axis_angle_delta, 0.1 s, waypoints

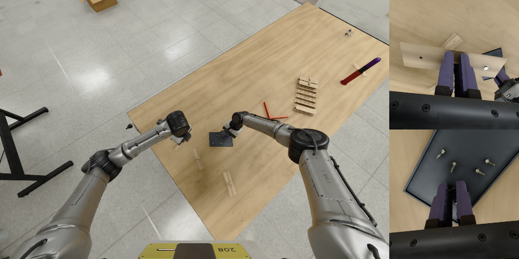R 499 -202 784, -27 27 -92, 71 70 0, 10. L 428 61 962, 0 -1 -100, 82 -58 0, 7. Base. Head 0 69. Camera 216 0 1612, 37 0 -93, 0 -100 0

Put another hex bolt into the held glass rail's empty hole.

right position: 0.1 0.0 -0.1; rotation: -0.36 0.85 -0.38 0.3
left position: 0.0 0.0 0.0; rotation: -0.36 0.12 -0.93 0.1; gripper: 0.0
head: 0.5 0.0
